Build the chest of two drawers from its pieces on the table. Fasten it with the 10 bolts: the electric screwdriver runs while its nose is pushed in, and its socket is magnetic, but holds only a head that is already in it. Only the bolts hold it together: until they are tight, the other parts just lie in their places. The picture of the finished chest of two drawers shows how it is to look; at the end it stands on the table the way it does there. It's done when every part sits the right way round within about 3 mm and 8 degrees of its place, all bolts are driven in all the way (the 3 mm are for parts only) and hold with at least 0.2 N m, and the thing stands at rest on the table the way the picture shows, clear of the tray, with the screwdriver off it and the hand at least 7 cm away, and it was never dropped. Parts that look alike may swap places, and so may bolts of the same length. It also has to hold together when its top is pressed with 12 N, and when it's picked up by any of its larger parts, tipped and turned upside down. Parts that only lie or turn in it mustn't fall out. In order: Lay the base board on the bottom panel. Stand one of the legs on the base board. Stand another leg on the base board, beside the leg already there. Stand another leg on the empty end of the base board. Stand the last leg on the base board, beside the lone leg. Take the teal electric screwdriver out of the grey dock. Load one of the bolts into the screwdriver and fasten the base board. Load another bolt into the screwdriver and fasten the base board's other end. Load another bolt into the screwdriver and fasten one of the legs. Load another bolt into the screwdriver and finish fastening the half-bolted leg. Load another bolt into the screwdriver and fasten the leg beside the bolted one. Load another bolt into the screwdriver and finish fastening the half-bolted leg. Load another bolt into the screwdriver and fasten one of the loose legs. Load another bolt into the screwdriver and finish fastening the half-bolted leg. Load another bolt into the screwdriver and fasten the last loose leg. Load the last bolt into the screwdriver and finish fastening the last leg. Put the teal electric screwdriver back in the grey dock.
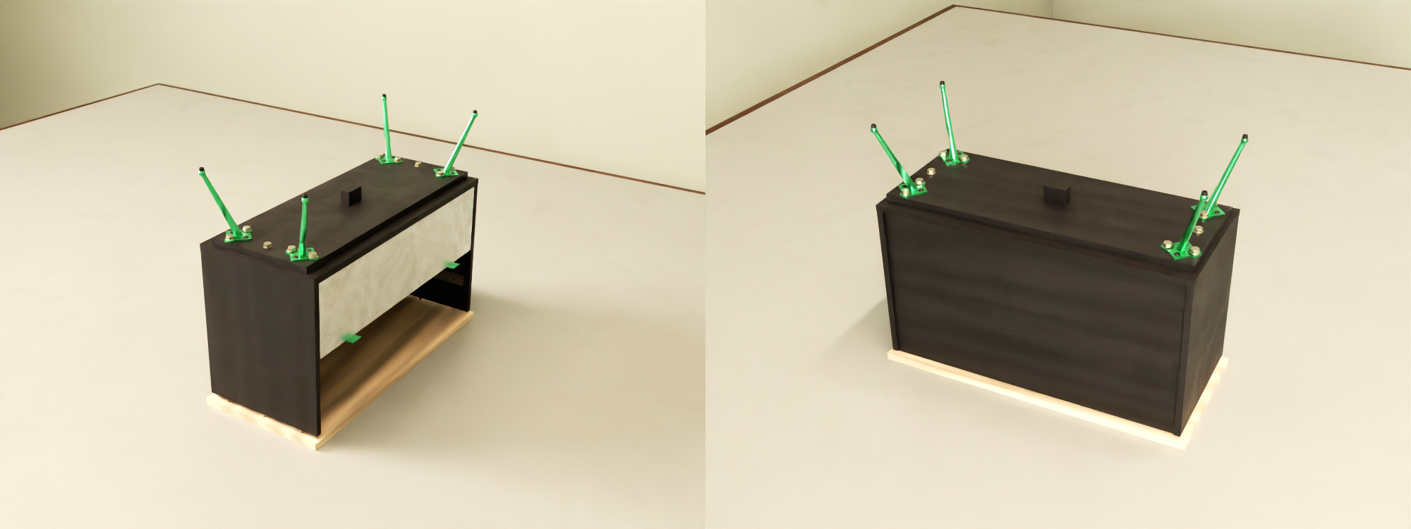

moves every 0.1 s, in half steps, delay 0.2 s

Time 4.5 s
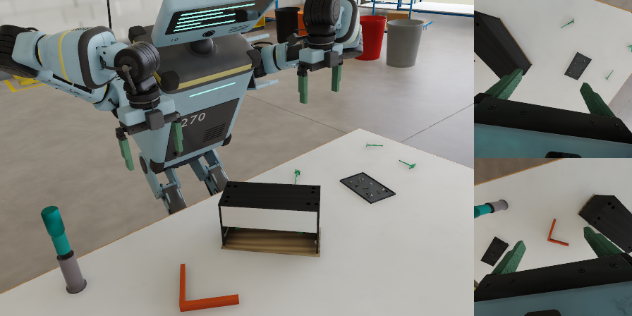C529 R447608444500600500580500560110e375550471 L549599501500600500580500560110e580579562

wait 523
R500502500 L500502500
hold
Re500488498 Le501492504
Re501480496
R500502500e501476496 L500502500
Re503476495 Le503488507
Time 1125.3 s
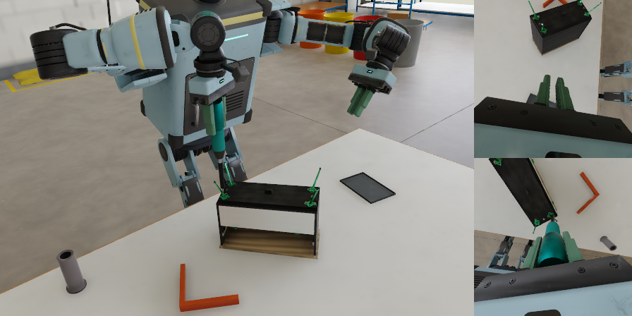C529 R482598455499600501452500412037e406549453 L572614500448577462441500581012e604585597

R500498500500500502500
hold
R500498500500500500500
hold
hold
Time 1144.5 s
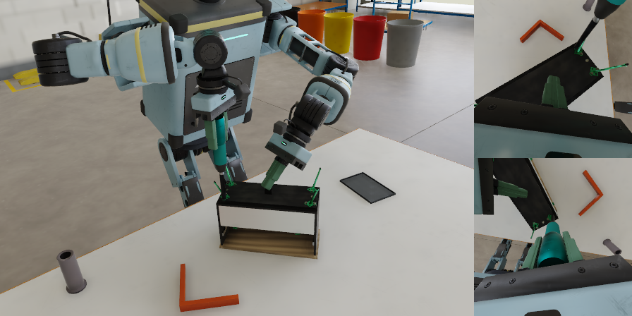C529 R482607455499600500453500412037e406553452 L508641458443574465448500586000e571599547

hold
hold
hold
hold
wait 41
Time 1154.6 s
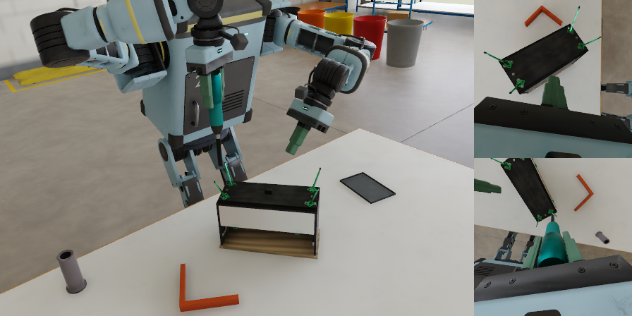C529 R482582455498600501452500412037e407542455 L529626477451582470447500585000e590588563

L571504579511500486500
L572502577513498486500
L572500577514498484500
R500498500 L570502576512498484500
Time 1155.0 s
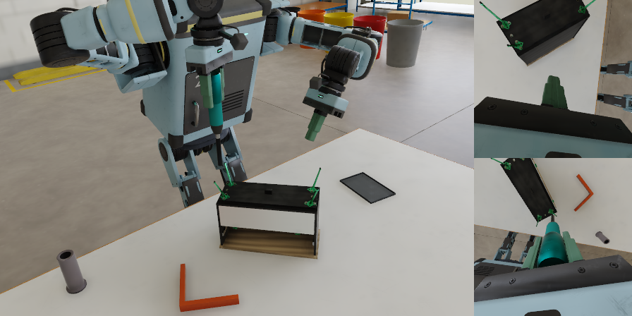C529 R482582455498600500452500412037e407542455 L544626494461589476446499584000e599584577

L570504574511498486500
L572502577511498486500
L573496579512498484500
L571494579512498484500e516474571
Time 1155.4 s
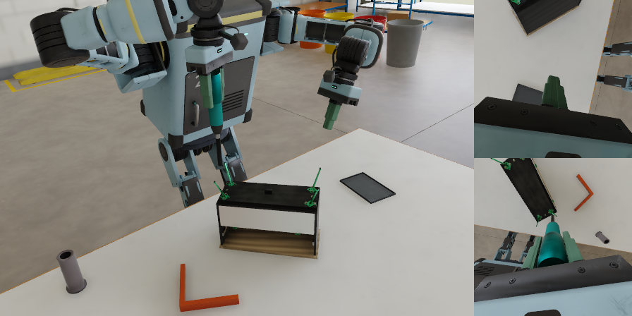C529 R482582455498600501452500412037e407542455 L560626511471594483444498583000e604581592

L569494578511498486500
L571496579511498486500
L573496579510498484500
L571502579510498484500
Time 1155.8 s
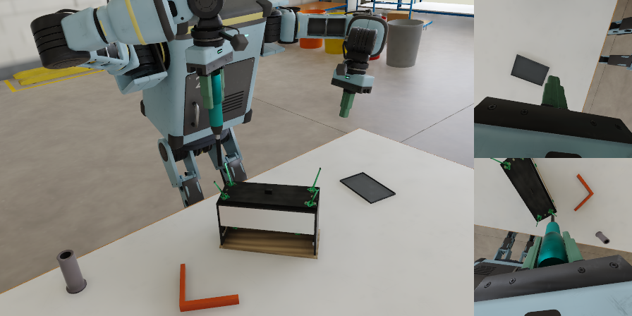C529 R482582455498600500452500412037e408543455 L575624528482598490443498582000e606576608

L570502576509498486500
L567500570511498486500
L564498563511498486500
L554500553509498488500
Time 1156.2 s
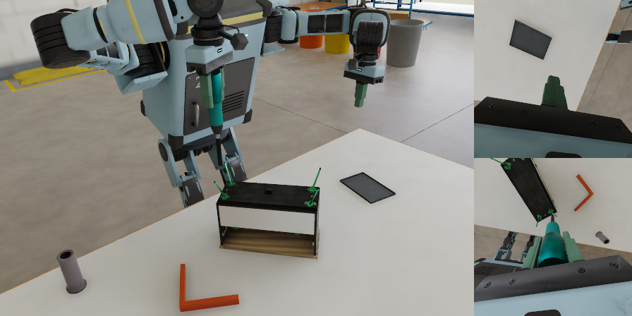C529 R482582455498600500452500412037e408543455 L590625545494600496441499581000e605575623

L537502537
L520502523503500497500
hold
L502500502500500498500
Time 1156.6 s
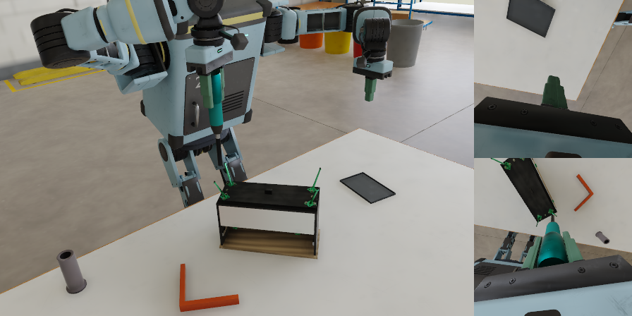C529 R482582455498600500452500412037e408543455 L599625553500600500440499580000e603574630

hold
hold
hold
hold
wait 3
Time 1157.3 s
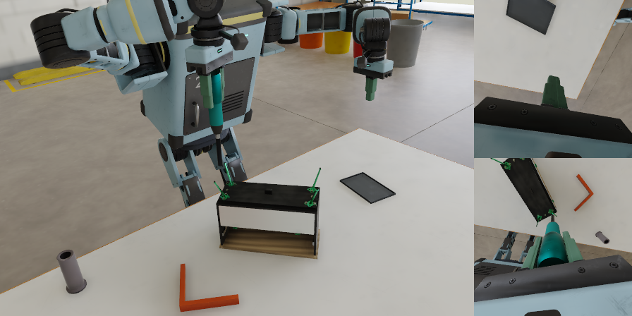C529 R482582455498600500452500412037e408543455 L599625553500600501440500580000e603574630

hold
B499498492
B497493476
B495488459
L495498497 B493484446
B492482439
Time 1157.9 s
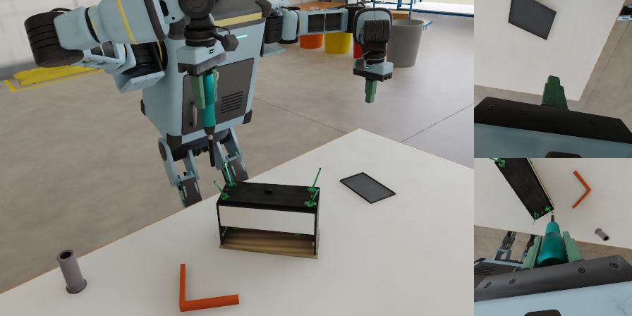C529 R472582454498600500447499415037e397543458 L595625544500600500446500584000e603574620

B492483440
B493486449
B495490465
B498495483
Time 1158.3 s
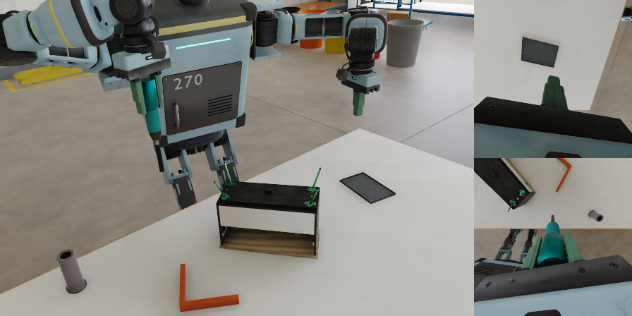C529 R441582453499600501433500426037e369543471 L578625520501600501461500592000e601574594

hold
hold
hold
hold
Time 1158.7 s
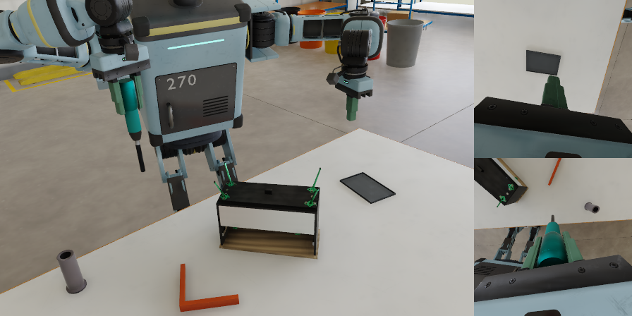C529 R437582453498600501431500428037e365543473 L576625517501600501464500593000e600574590

hold
hold
hold
hold
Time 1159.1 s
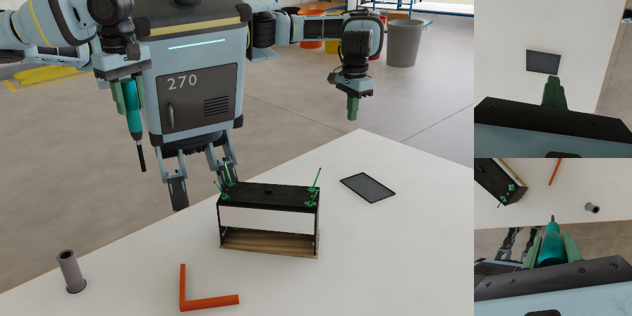C529 R437582453498600501431500428037e365543473 L576625517501600500464500593000e600574590

hold
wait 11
R493502496
R481510492
R464522478
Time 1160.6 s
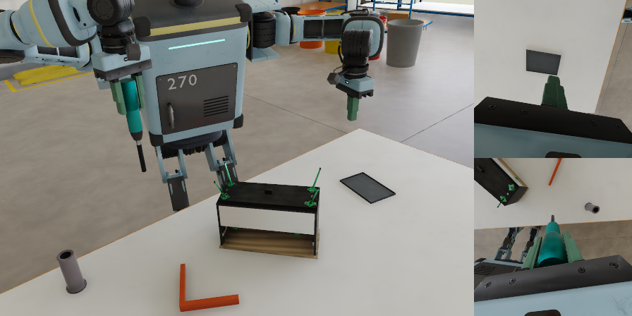C529 R436582453498600501431499428037e364543473 L576625517500600500464500593000e600574590

R444534464
R430540454
R424542453
R420542454
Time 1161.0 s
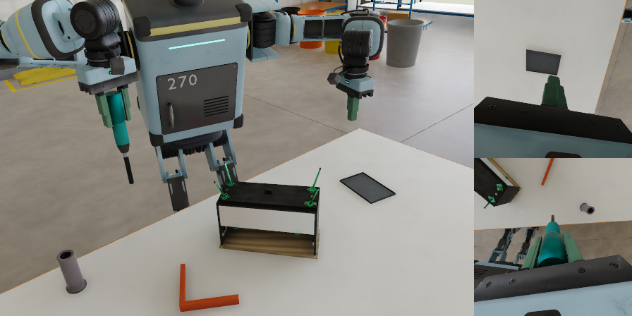C529 R425589446498600501431500428037e356549476 L576625517500600500464500593000e600574590

R418544454e456526523
R420546452
R423544449
R427544450
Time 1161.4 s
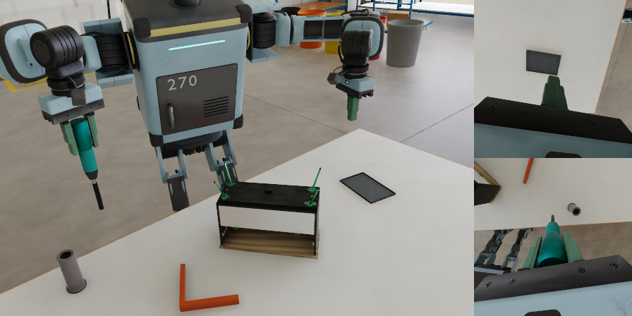C529 R407600436498600501431500428037e347556480 L576625517500600501464500593000e600575590

R432552455
R446558466
R462562478e490516508
R478568489
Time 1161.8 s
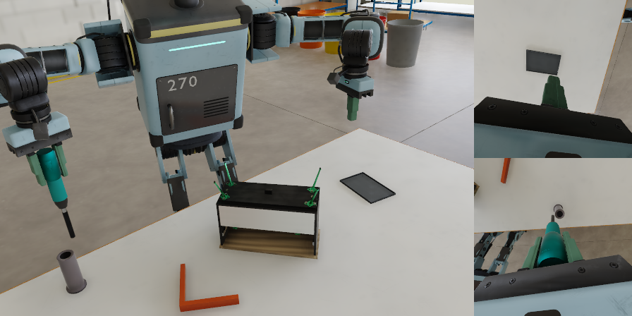C529 R393611426498600501431500428037e343562483 L576625517501600500464500593000e600575590

R489572496
R494580501
R498570502
R499562504
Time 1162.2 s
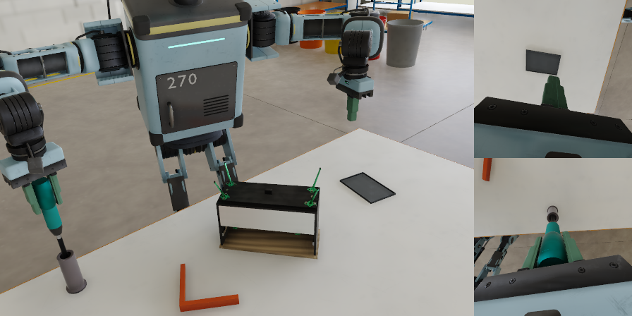C529 R389628424498600501431500428037e342566483 L576625517500600501464500593000e600574590

R501552504
R503534503
R502516500
R500504500
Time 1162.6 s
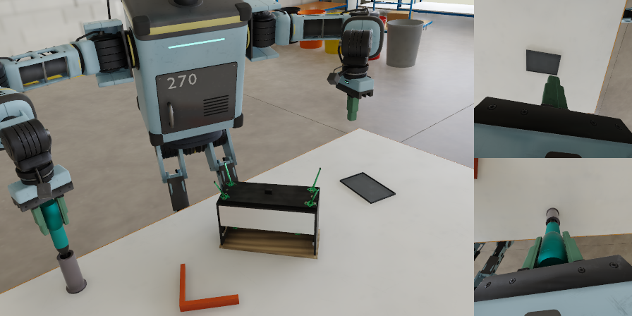C529 R389639425498600501431500428037e342570483 L576625517501600500464500593000e600573590

hold
hold
hold
hold
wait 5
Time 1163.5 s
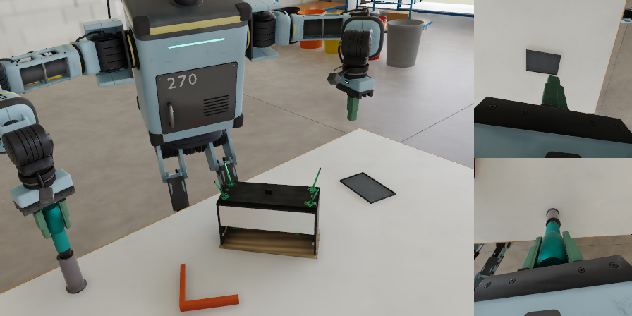C529 R389640425498600501431500428037e342570483 L576625517501600500464500593000e600573590

R500502500
R500506500
R500508500
R502506500
R502504502
R502502502
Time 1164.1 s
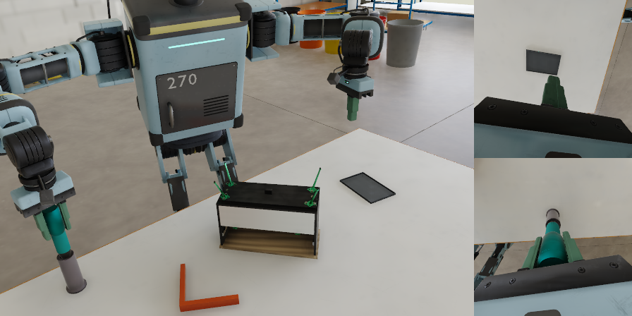C529 R389642425498600501431499428037e343570483 L576625517501600500464500593000e600573590

hold
hold
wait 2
Re498516502
hold
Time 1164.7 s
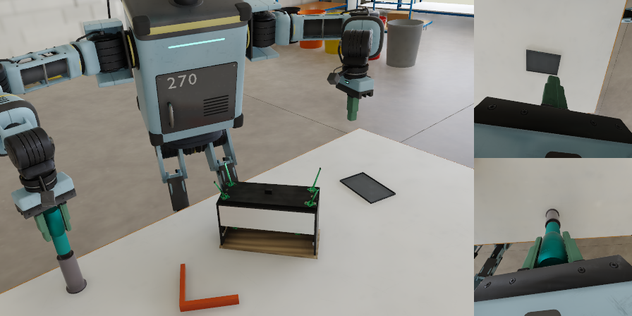C529 R389642425498600501431499428037e343570483 L576625517501600500464500593000e600573590

hold
hold
R502502500502500498534 L500500500500500500540
L500500500500500500540
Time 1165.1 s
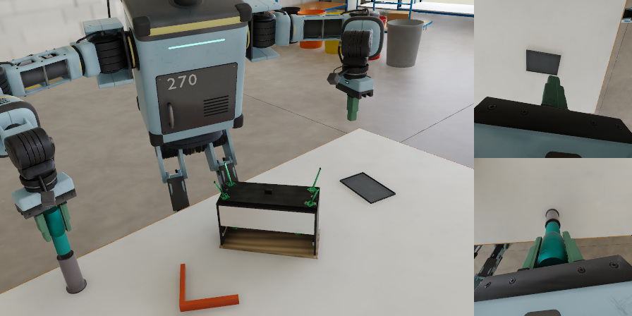C529 R389642425498600501431499428037e342572483 L576625517501600500464500593000e600574590

L500500500500500500540
L500500500500500500540
L500500500500500500540
L500500500500500500529
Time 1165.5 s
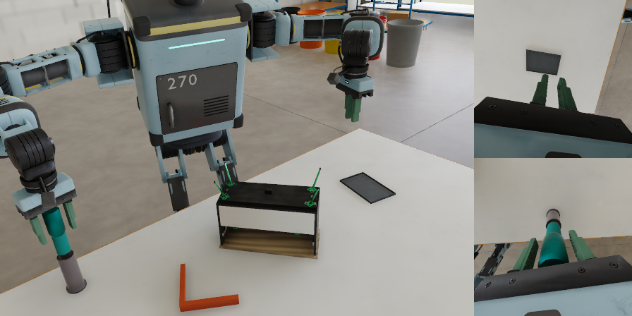C529 R390642425498600502431500428070e343572483 L576625517501600500464500593033e600574590

hold
hold
R500498502
R498490502
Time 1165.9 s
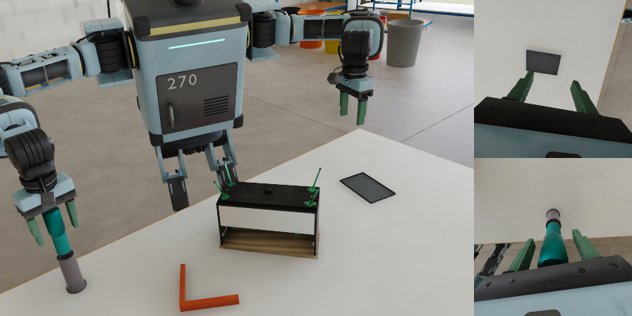C529 R390642425498600502431500428071e343572483 L576625517500600500464500593070e600574590

R498476500
R498458500
R500444500
R502436502
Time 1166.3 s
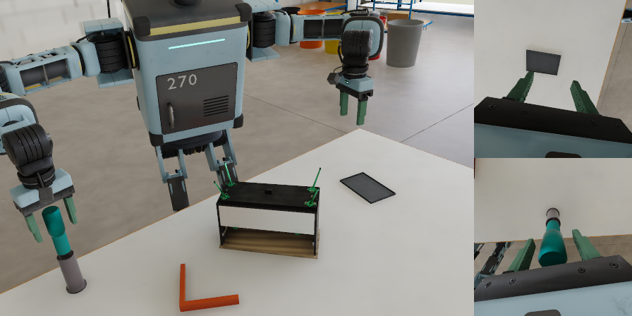C529 R389637425498600501431500428071e342571483 L576625517500600500464500593070e600574590

R503434507
R501436504
R500442502
R500458502
